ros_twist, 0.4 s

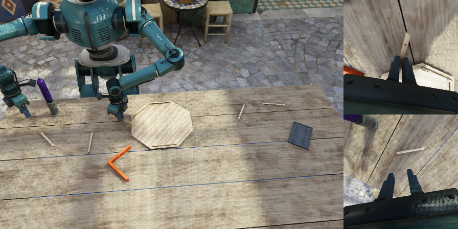R 439 -297 182, 0 0 -100, 70 72 0, 30. L 398 107 60, 0 0 -100, -86 51 0, 8. Base. Camera 1292 279 1064, -66 6 -75, 9 100 0

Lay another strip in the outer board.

right_twist: {linear: {x: 0.000, y: 0.000, z: 0.000}, angular: {x: 0.00, y: 0.00, z: 0.00}}
right_gripper: {position: 0.030}
left_twist: {linear: {x: 0.161, y: 0.147, z: 0.011}, angular: {x: 0.00, y: 0.01, z: -0.32}}
left_gripper: {position: 0.000}
cmd_vel: {linear: {x: 0.000, y: 0.000}, angular: {z: 0.000}}
